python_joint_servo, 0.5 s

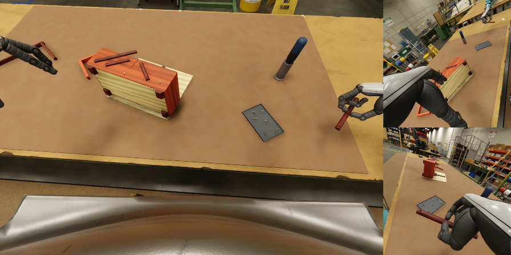R joints 29 62 -10 65 106 -90 -52, 417 -468 902, -27 31 -91, 73 69 2, 3, tips 18 33 107, 19 57 108, 7 45 63. L joints 9 65 28 123 95 -92 -4, 370 360 1069, -9 -12 -99, -81 58 0, 96, tips 15 12 123, 21 -106 124, 4 -106 125. Torso joints 305. Base. Camera 133 1 1341, 46 1 -89, 2 -100 0
right.servo_j([0.504, 1.087, -0.175, 1.143, 1.841, -1.570, -0.906])
right.gripper.move(0.003)
right.move_thumb(0.018, 0.033, 0.107)
right.move_index(0.019, 0.057, 0.108)
right.move_middle(0.007, 0.045, 0.063)
left.servo_j([0.162, 1.139, 0.494, 2.142, 1.664, -1.609, -0.064])
left.gripper.move(0.096)
left.move_thumb(0.015, 0.012, 0.123)
left.move_index(0.021, -0.106, 0.124)
left.move_middle(0.004, -0.106, 0.125)
torso.move(0.305)
base.move(0.000, 0.000, 0.000)

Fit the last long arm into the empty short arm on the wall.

right.servo_j([0.540, 1.143, -0.178, 1.459, 1.964, -1.715, -0.800])
right.gripper.move(0.000)
right.move_thumb(0.019, 0.036, 0.105)
right.move_index(0.020, 0.052, 0.106)
left.servo_j([0.160, 1.137, 0.493, 2.141, 1.662, -1.608, -0.066])
